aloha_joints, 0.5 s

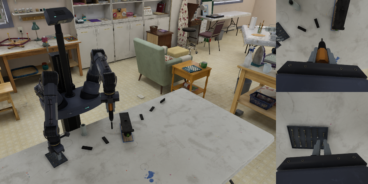R joints -14 57 -39 97 23 32 47, 482 -284 46, 0 0 -100, 97 24 0, 10. L joints -32 49 -23 54 -3 84 -9, 581 66 336, -1 1 -100, 43 90 0, 28. Torso joints 548. Base. Camera 1545 -437 1081, -70 52 -50, 59 81 1
[-0.551, 0.863, -0.395, 0.944, -0.045, 1.470, -0.161, 0.26, -0.237, 0.993, -0.684, 1.685, 0.407, 0.563, 0.817, 0.09, 0.548, 0.000, 0.000, 0.000]

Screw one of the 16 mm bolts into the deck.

[-0.552, 0.862, -0.395, 0.942, -0.045, 1.472, -0.160, 0.00, -0.247, 1.016, -0.705, 1.681, 0.451, 0.556, 0.906, 0.09, 0.548, 0.000, 0.000, 0.000]
